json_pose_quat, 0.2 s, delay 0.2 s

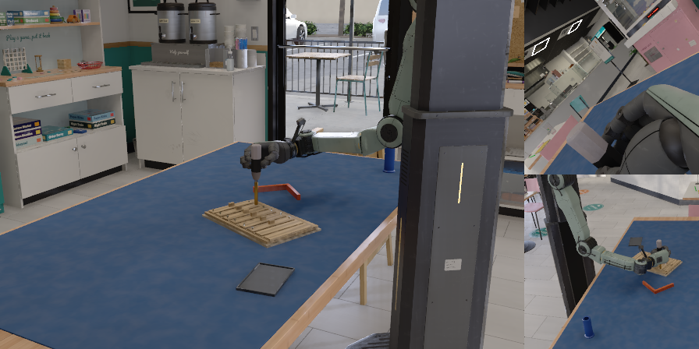R 214 485 157, -92 35 -17, 35 94 0, 23, tips 19 36 148, 31 78 150, 9 78 150, -14 52 67. Base. Camera -1552 682 637, 95 -12 -28, -12 -99 -1
{"arm": {"position": [0.214, 0.485, 0.157], "rotation": [0.633, -0.138, -0.753, -0.116], "gripper": 0.023, "thumb": [0.019, 0.036, 0.148], "index": [0.031, 0.078, 0.150], "middle": [0.009, 0.078, 0.150], "ring": [-0.014, 0.052, 0.067]}, "base": [0.000, 0.000, 0.000]}

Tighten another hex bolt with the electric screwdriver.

{"arm": {"position": [0.198, 0.475, 0.154], "rotation": [0.599, -0.111, -0.779, -0.146], "gripper": 0.008, "thumb": [0.020, 0.073, 0.133], "index": [0.028, 0.056, 0.142], "middle": [0.007, 0.058, 0.141]}}
